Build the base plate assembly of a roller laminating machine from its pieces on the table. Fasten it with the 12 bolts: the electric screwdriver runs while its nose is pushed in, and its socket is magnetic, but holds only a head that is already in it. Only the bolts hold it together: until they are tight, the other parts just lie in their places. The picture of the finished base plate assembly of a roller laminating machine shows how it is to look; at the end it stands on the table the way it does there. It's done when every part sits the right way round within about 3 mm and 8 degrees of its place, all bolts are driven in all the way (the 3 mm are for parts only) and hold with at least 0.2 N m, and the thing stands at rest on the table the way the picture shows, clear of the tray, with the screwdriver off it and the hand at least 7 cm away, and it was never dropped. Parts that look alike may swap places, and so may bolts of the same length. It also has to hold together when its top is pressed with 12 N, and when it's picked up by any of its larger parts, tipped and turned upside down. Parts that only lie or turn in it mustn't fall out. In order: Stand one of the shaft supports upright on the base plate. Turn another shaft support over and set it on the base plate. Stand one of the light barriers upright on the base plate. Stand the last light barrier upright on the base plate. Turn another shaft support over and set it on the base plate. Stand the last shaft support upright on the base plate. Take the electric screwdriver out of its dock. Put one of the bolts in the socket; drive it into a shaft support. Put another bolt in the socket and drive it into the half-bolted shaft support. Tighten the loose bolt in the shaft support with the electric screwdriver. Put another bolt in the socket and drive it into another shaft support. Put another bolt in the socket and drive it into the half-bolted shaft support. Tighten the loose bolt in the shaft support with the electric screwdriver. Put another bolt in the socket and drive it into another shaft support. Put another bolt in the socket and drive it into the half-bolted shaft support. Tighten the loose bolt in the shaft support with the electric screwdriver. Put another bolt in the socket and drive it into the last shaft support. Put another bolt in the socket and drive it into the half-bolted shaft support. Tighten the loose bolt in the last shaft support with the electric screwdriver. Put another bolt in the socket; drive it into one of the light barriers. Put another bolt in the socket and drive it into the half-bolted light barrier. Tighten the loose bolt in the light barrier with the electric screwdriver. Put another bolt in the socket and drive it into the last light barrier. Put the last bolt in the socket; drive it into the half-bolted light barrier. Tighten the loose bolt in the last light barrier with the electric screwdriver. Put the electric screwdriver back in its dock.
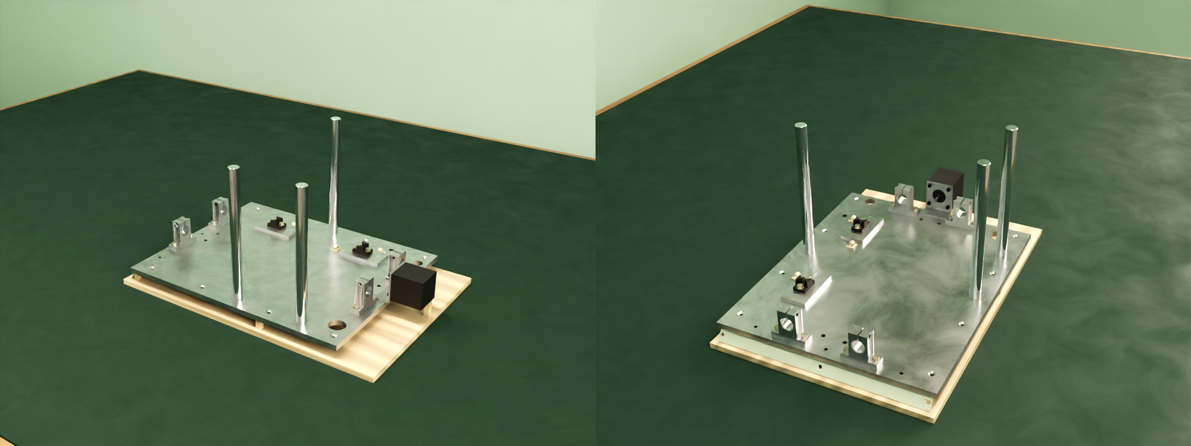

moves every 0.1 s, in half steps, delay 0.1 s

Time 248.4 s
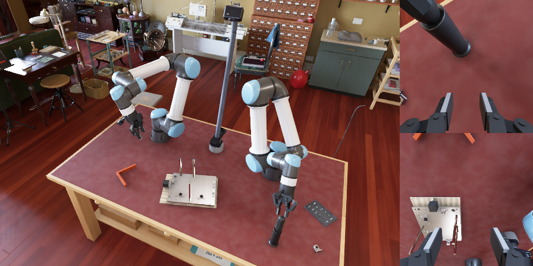C537 R418738559534594497510500600062 L608788461487585450431529567035

L559488459493454514500
L571492452490448517500
L577504450486444519500
L575516450484442519500
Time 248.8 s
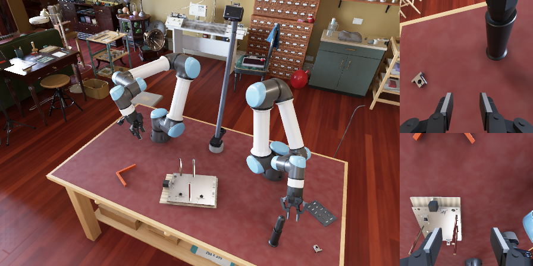C537 R418738559534594497510500600062 L621785452496582442411523540035

L571528452484442519500
L569538453482444520500
L558546457481454518500
L545548462484464515500
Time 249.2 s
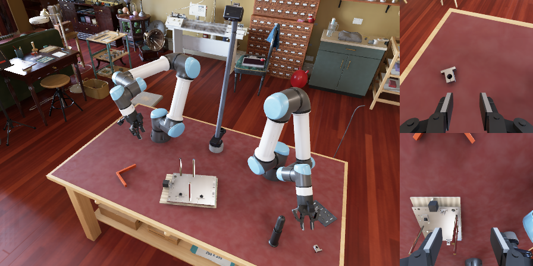C537 R418738559534594497510500600062 L637790441510575435401510496035

L528540469489474509500
L516530476493484505500
L508518484
L504510490
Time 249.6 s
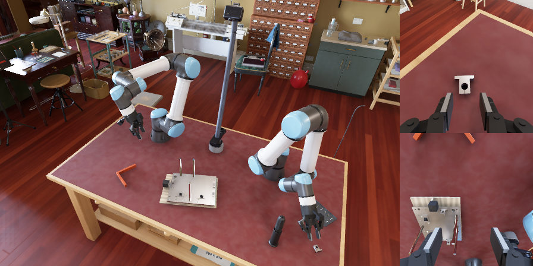C537 R418738559534594497510500600062 L644799435517571432403500476035

L500506496497500499500
hold
hold
hold
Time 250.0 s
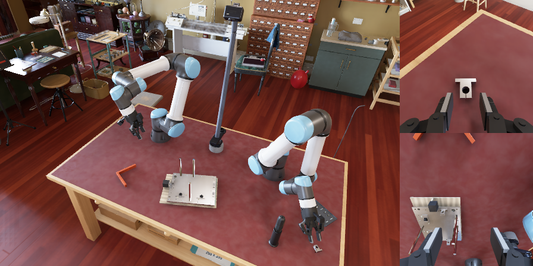C537 R418738559534594497510500600062 L644800433518570431403500475035

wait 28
L501502497
L502504495
L501508493500498500500
L504512488
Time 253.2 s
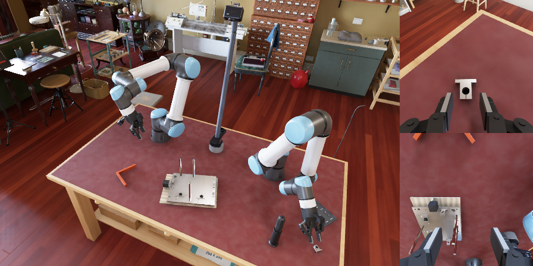C537 R418738559534594497510500600062 L644801433518570431403500475035

L505516485503498501500
L504518483
L504516483500500500500
L504512488
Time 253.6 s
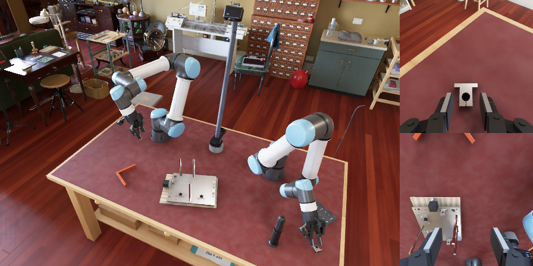C537 R418738559534594497510500600062 L645804430518571432403500474035

L502506495499500498482
hold
hold
hold
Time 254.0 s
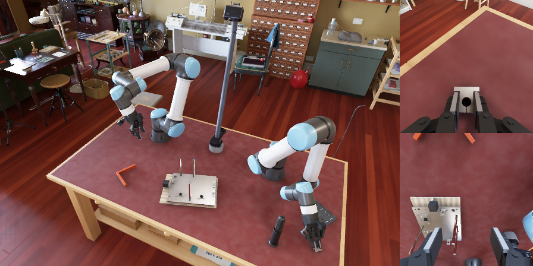C537 R418738559534594497510500600062 L646806428519571432403500474018

L499500498500500500491
L499500498500500500491
L500500500500500500491
hold
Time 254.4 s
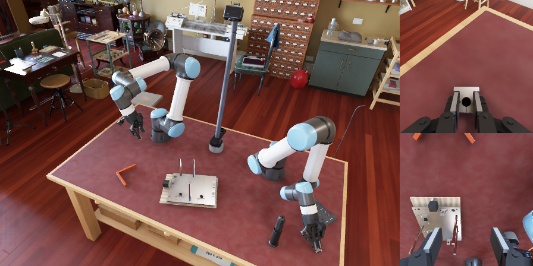C537 R418738559534594497510500600062 L646806428519571432403500474017

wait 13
L500498500
L500494500
L500488500503500501500
L502482499506500504500
L501480497517500506500
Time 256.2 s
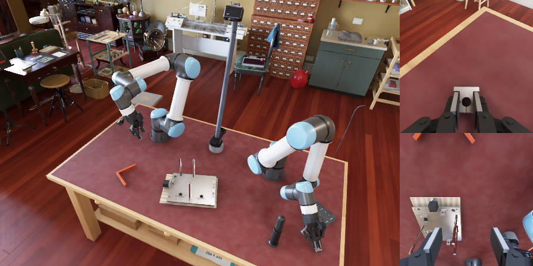C537 R418738559534594497510500600062 L646804428519571432403500474017

L499482496533500508500
L499488496548502513500
L499492496560502515500
L499492496568504514500
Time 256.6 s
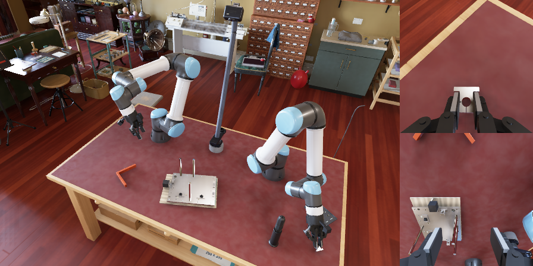C537 R418738559534594497509500600062 L646802426513585449403500475017

L497494499574506513500
L497494499579510513500
L499494498581512513500
L499494496581516513500
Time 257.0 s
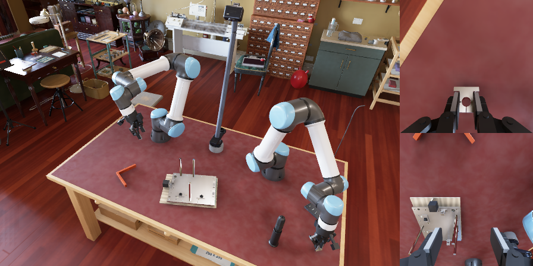C537 R418738559534594497510500600062 L646801425503600499402503480017

L500498494578518512500
L502502495571518510500
L500508496559516508500
L500514496543512506500
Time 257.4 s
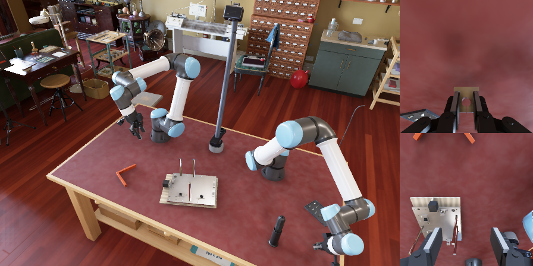C537 R418738559534594497510500600062 L646800424499585553400503494017

L501518497527506504500
L500520500516502502500
L498518501
hold
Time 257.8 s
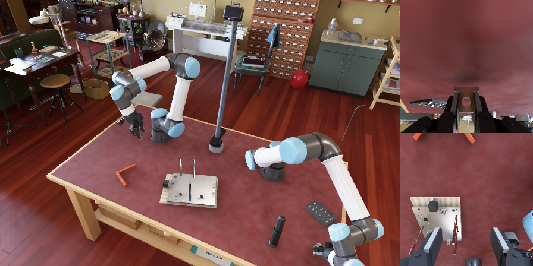C537 R418738559534594497510500600062 L646802423501571570400500500017

L500504500
hold
hold
hold
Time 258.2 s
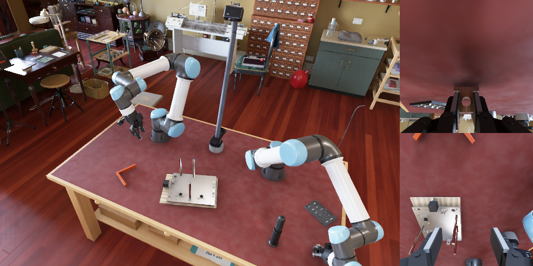C537 R418738559534594497510500600062 L646804423500570571400500500017

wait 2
L500502500
L500504500
L500508500
L500508500
L500508500
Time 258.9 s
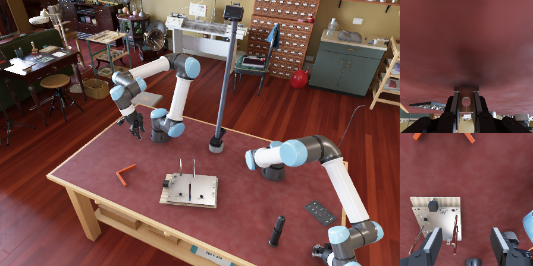C537 R418738559534594497510500600062 L646805423500570571400500500017

hold
hold
L501510502
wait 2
L500510500498500501515
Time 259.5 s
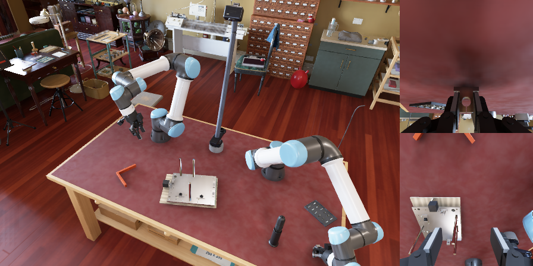C537 R418738559534594497510500600062 L646805423500570571400500500017

hold
L501504502
hold
hold
